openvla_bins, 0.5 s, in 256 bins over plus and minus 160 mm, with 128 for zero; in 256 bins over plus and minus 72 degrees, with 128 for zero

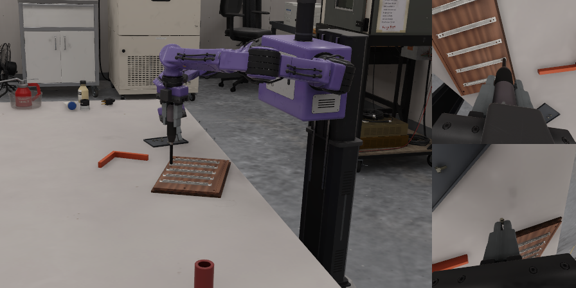R -138 -22 2151, 24 96 -14, 97 -25 -4, 3. L -145 -73 1932, -4 95 30, -85 -19 50, 32. Base. Camera 667, 4 -96 -29

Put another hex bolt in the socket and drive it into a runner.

136 138 97 141 211 99 15 128 128 128 128 128 128 59 128 128 128
